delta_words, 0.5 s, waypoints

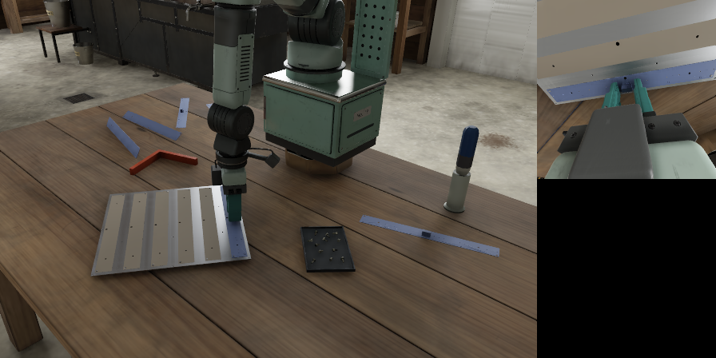R -78 585 907, -1 100 0, -17 0 99, 28. Camera 609, 0 48 88, 100 0 0

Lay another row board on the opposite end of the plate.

R right 24 up 32 near 3 ccw 3 open 4
